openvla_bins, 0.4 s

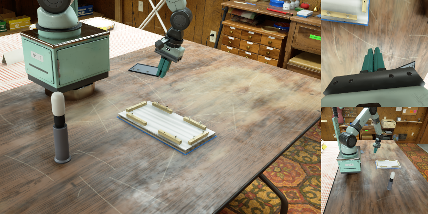R 4 -129 1448, -32 82 48, -85 -47 24, 6. Camera 655, 5 -89 -46

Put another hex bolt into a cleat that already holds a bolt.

135 166 65 159 149 108 0
